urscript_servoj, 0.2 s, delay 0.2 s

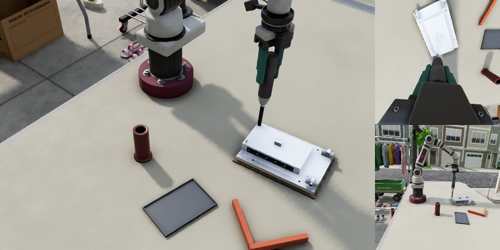R joints 4 13 110 -18 66 -2, 350 -23 206, 1 0 -100, -34 -94 0, 33. Camera 716 -785 821, -45 57 -69, 77 63 1
servoj([0.0646, 0.2281, 1.9157, -0.3173, 1.1576, -0.0335])
rq_move(150)

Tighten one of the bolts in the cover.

servoj([0.0608, 0.2303, 1.9245, -0.3160, 1.1439, -0.0239])
rq_move(255)
